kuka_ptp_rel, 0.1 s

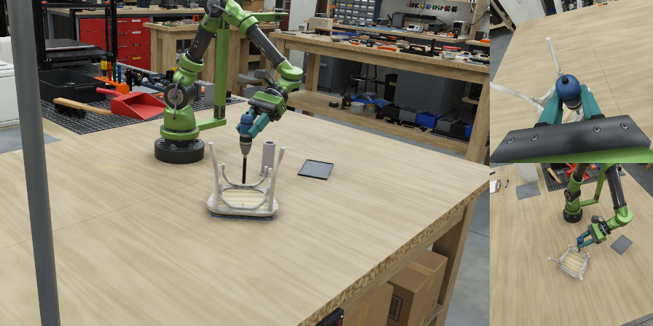R joints -28 18 -13 112 -75 91 -77, 357 -64 195, -2 -80 -60, -100 2 0, 35. Camera 1208 -1032 596, -62 70 -36, 73 68 6

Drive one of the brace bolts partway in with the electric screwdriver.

PTP_REL {A1 -0.13, A2 -0.84, A3 0.22, A4 0.87, A5 -0.42, A6 -1.08, A7 0.13}
GRIP(25.2)
